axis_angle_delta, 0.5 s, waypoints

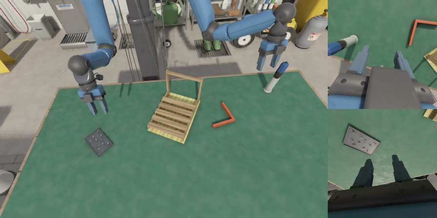R 497 -300 207, 34 0 -94, 20 98 8, 44. L 495 518 263, 20 3 -98, -1 -100 -4, 60. Base. Camera 986 -70 802, -57 8 -81, 23 97 -6

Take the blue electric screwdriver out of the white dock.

right position: 0.0 0.0 0.0; rotation: 0.27 -0.82 -0.51 0.1
left position: -3.6 16.5 -0.9; rotation: -0.16 0.39 0.91 28.9
base: 0.0 0.0 0.0
